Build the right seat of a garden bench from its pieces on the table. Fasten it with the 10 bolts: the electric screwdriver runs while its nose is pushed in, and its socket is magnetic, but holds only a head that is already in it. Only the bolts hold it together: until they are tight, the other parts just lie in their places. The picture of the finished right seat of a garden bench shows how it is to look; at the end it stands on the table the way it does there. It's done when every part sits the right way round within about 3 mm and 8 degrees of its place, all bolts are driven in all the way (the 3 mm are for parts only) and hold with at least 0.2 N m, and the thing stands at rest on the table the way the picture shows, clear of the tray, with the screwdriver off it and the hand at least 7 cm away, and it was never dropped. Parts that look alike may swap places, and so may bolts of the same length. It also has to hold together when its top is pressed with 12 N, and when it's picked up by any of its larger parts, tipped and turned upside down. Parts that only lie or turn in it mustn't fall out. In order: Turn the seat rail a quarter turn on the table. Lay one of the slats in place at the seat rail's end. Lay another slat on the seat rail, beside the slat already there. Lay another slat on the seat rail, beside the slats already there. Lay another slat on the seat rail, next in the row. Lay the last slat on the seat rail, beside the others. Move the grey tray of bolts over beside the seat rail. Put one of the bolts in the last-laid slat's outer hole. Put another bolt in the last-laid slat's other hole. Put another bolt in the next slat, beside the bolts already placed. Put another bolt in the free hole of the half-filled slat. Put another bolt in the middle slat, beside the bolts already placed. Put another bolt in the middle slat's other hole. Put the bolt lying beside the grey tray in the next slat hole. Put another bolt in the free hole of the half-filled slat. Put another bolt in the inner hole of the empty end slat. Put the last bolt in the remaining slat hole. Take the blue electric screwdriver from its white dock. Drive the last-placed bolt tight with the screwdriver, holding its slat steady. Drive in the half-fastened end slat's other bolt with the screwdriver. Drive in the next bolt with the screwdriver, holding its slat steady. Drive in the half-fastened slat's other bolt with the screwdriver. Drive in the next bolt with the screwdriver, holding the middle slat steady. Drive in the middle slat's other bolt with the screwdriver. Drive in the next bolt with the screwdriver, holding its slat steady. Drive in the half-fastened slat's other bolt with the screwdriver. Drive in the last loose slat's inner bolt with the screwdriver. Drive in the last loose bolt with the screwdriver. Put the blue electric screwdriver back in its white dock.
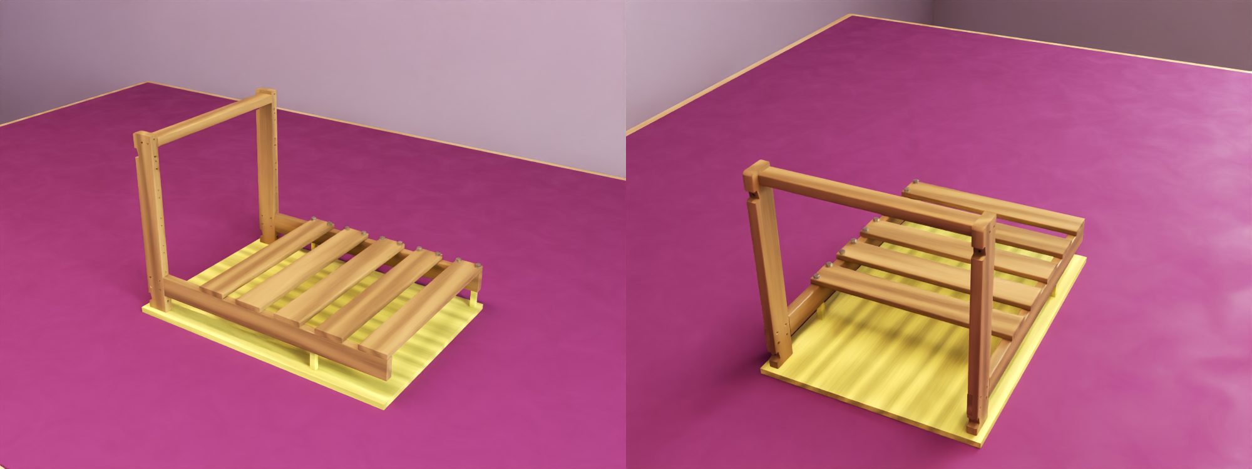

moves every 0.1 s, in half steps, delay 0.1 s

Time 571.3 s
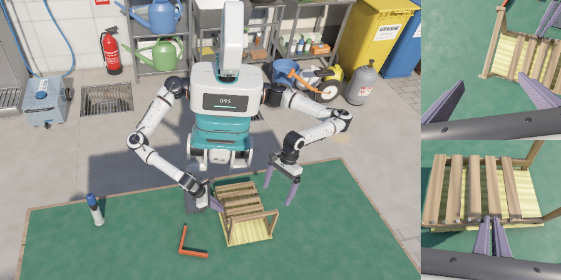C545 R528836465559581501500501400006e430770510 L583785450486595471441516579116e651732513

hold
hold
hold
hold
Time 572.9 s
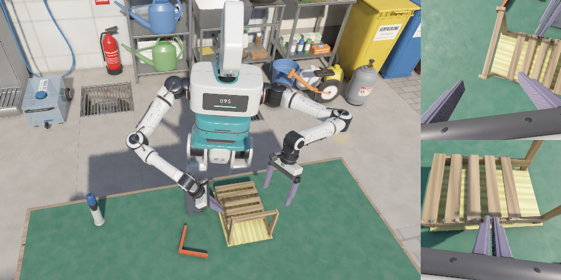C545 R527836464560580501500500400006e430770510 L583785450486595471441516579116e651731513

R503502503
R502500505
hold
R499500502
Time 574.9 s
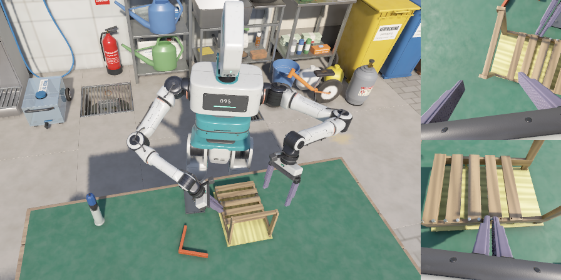C545 R527836464559581501500501400006e431772511 L583785450486595471441516579116e651732513

hold
hold
hold
hold
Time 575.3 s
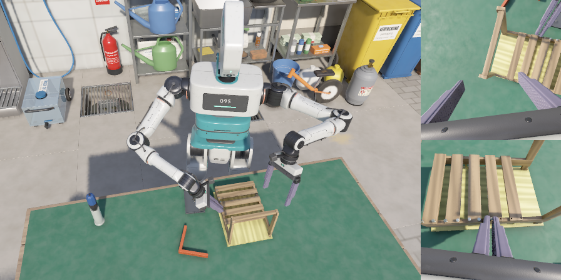C545 R527836464559581501500501400006e431772511 L583785450486595471441516579116e651731513

hold
hold
hold
hold
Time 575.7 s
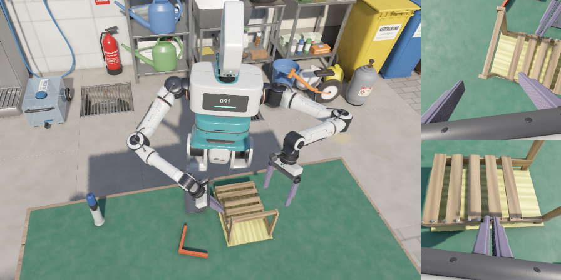C545 R527836464559581501501501400006e431772511 L583785450486595471441516579116e651731513

hold
hold
hold
R501500498500502500500
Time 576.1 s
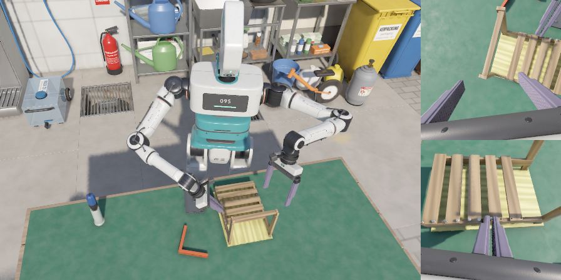C545 R527836464559581501501501400006e431772511 L583785450486595471441516579116e651731513

R503500499502502501500
R502500501502502501500
R502502501
R502502501
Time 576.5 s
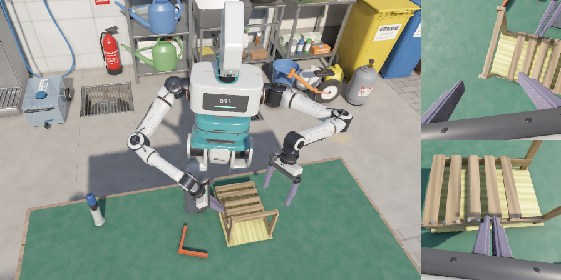C545 R528836464559581501499502400006e431772511 L583785450486595471441516579116e651731513

R501502503
R499502502
R497502501
hold
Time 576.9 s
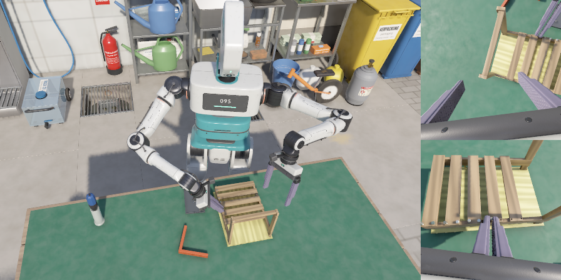C545 R528836465559581501499502400006e431773511 L583785450486595471441516579116e651731513

R499502497
hold
hold
R501500498
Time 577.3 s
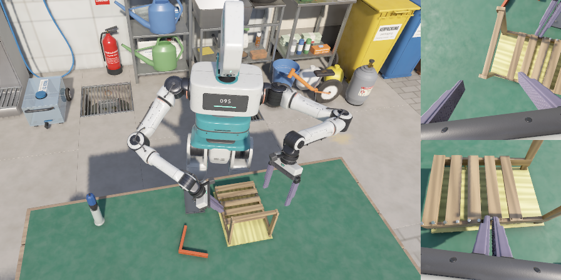C545 R528836465559581501499502400006e431773511 L583785450486595471441516579116e651731513

hold
R500500500
hold
hold
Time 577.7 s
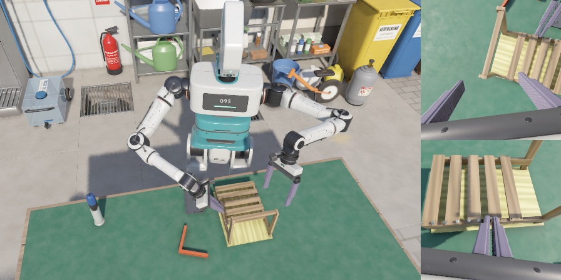C545 R528836464559581501499502400006e431773511 L583785450486595471441516579116e651731513

hold
hold
Re503508503
R500502500
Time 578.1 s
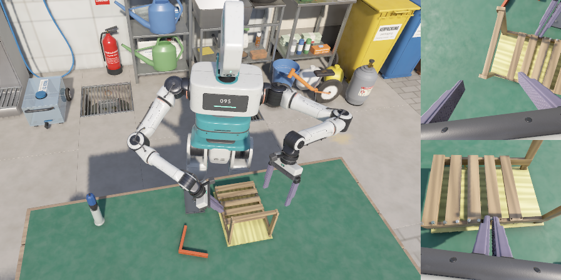C545 R528836464559581501499502400006e431773511 L583785450486595471441516579116e651731513

R499504502
R497508501500498500500
R500500500500500500500
hold
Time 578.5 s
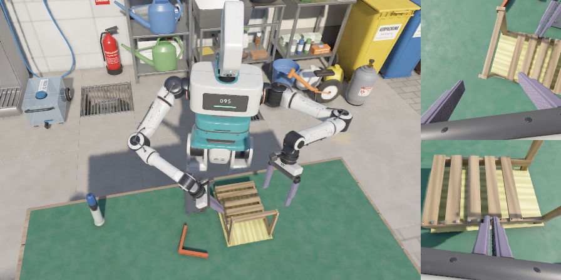C545 R528836464560580501500502400006e431774512 L583785450486595471441516579116e651731513

hold
hold
hold
hold
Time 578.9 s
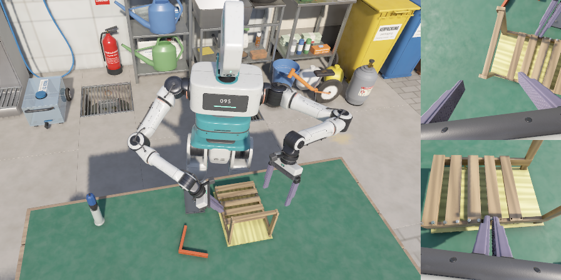C545 R528836464559581501499502400006e431774512 L583785450486595471441516579116e651731513

hold
hold
hold
hold
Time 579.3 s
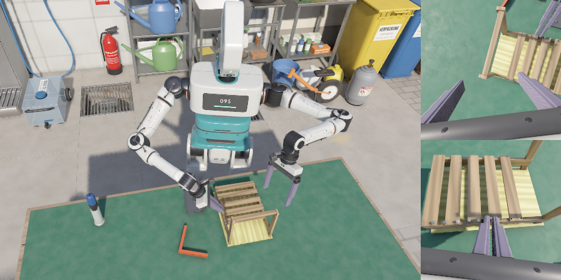C545 R528836464559581501499502400006e431774512 L583785450486595471441516579116e651731513

hold
hold
hold
hold
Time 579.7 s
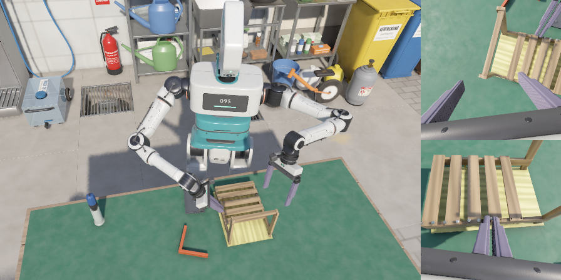C545 R528836464559581501499502400006e431774512 L583785450486595471441516579116e651731513

R497500501500498500500
hold
R497500501500498500500
R497502503
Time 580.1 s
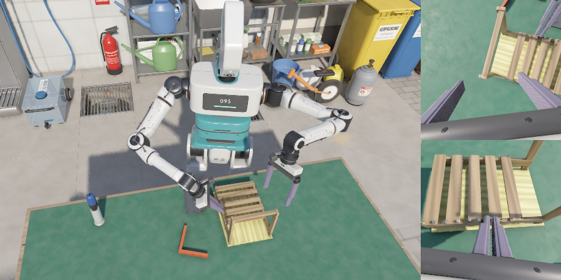C545 R527836465559580501500502400006e431774512 L583785450486595471441516579116e651731513

R497502503
R496502501
hold
R499502496
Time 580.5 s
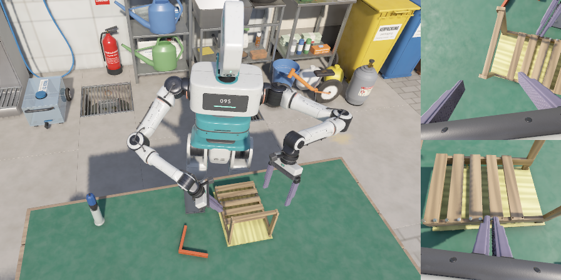C545 R527837465559581502501502400006e431774512 L583785450486595471441516579116e651731513

R502500494
R504500495
hold
R506500496
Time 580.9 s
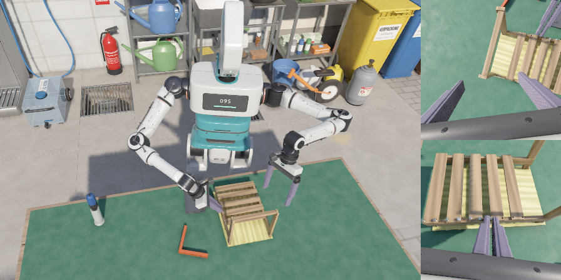C545 R527837465559581502501502400006e431774512 L583785450486595471441516579116e651731513

hold
R505500498
R504500499
R504500501
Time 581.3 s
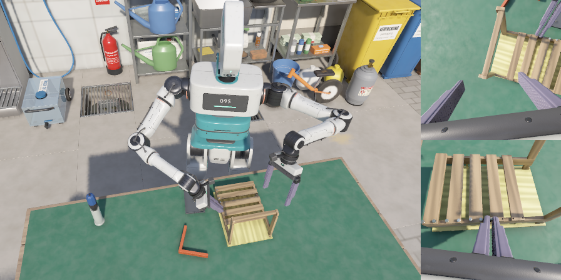C545 R527837465559581502501502400006e431774511 L583785450486595471441516579116e651731513

R501500503
R497500503
R495502502
R498502499
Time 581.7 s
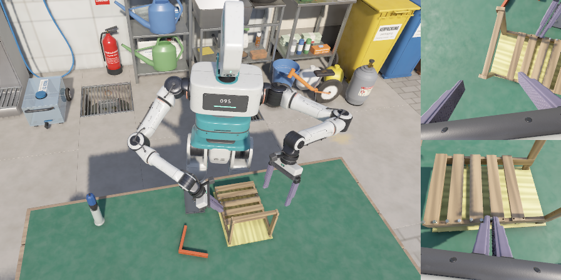C545 R527837465559581502501502400006e431774512 L583785450486595471441516579116e651731513

R499502496
R501500496
hold
hold
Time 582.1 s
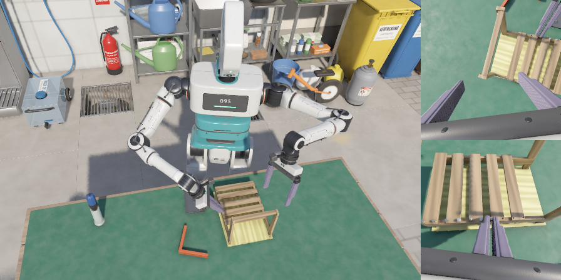C545 R527837465559581502501502400006e431774512 L583785450486595471441516579116e651731513

hold
Re502510505
hold
R500502500
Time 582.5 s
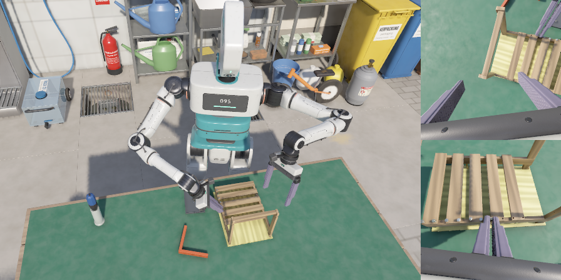C545 R527837465559581502501502400006e431775512 L583785450486595471441516579116e651732513

R502504501500502500500
R500506500
R501504498
hold
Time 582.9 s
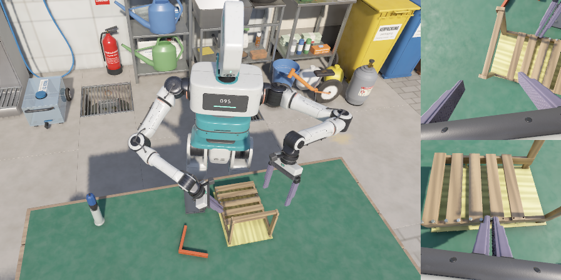C545 R527838465559580501500502400006e432775513 L583785450486595471441516579116e651732513

R500500500
hold
hold
hold
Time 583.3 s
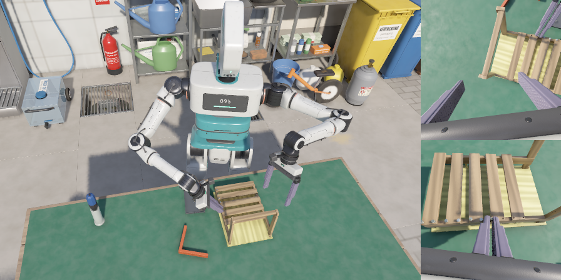C545 R527838465559581501500502400006e432775513 L583785450486595471441516579116e651732513

hold
hold
hold
hold
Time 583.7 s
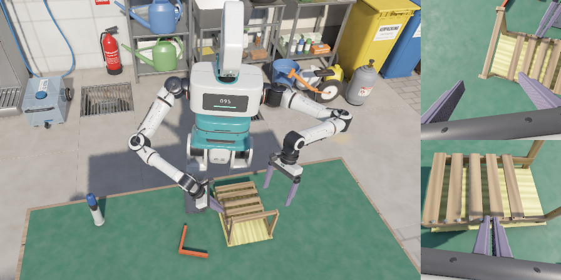C545 R527838465559581501500502400006e432775513 L583785450486595471441516579116e651732513

hold
hold
hold
hold
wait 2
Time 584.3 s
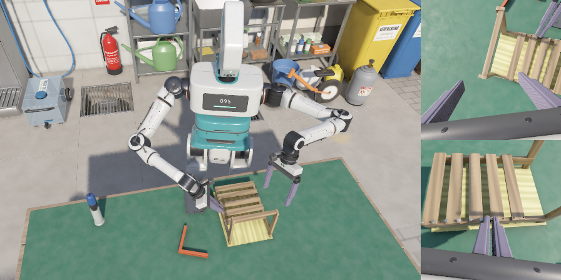C545 R527838465559581501500502400006e432775513 L583785450486595471441516579116e651732513

hold
hold
hold
hold
hold
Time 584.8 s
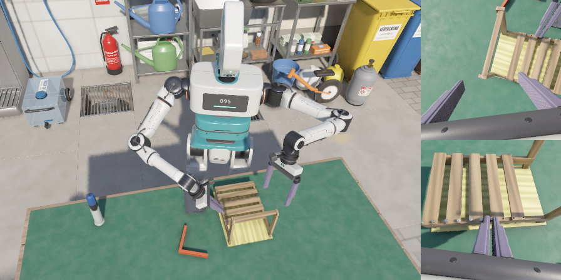C545 R527838465559581501500502400006e432775513 L583785450486595471441516579116e651732513

hold
hold
hold
hold
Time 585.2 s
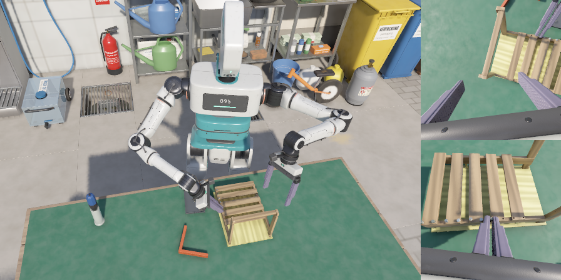C545 R527838465559581501500502400006e432775513 L583785450486595471441516579116e651732513

hold
hold
hold
hold
hold
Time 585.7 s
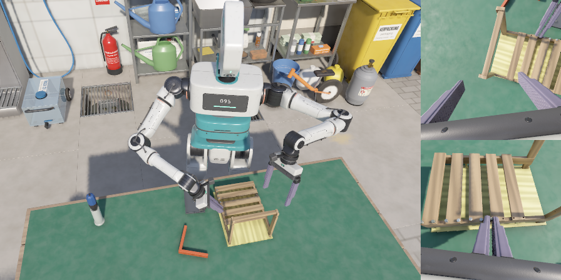C545 R527838465559581501500502400006e432775513 L583785450486595471441516579116e651732513

hold
hold
hold
hold
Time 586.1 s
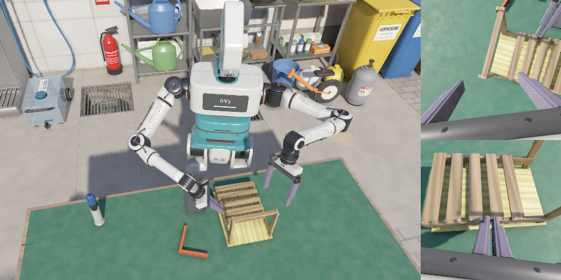C545 R527838465559581501500502400006e432775513 L583785450486595471441516579116e651732513

hold
hold
hold
hold
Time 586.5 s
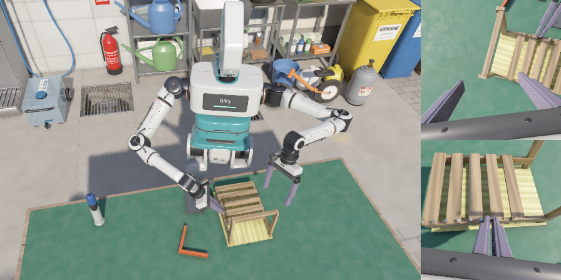C545 R527838465559581501500502400006e432775513 L583785450486595471441516579116e651732513

hold
hold
hold
hold
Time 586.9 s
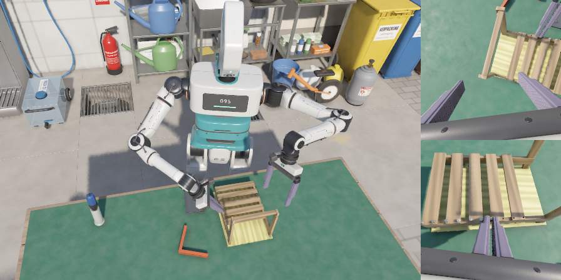C545 R527838465559581501500502400006e432775513 L583785450486595471441516579116e651732513

hold
hold
hold
hold
